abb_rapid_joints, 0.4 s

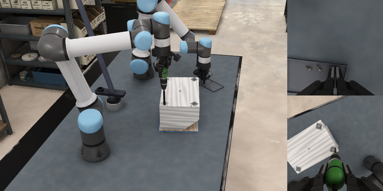R joints 23 -16 103 87 90 43, 355 -152 354, 0 0 -100, -34 -94 0, 35. L joints -10 10 132 140 92 -128, 482 368 28, -3 3 -100, -88 47 4, 2. Camera 736 -1582 1143, -28 80 -53, 95 29 -6
T_ROB_R: MoveAbsJ [22.7,-15.8,102.7,86.9,90.2,42.6], vmax, fine, tool0;
T_ROB_R: g_MoveTo 34.8;
T_ROB_L: MoveAbsJ [-10.3,10.0,132.2,140.3,91.6,-128.3], vmax, fine, tool0;
T_ROB_L: g_MoveTo 1.7;

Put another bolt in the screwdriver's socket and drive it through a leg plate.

T_ROB_R: MoveAbsJ [22.7,-15.7,101.8,86.1,90.0,42.7], vmax, fine, tool0;
T_ROB_R: g_MoveTo 25.0;
T_ROB_L: MoveAbsJ [-11.2,7.3,130.3,133.5,89.0,-121.7], vmax, fine, tool0;
T_ROB_L: g_MoveTo 0.0;
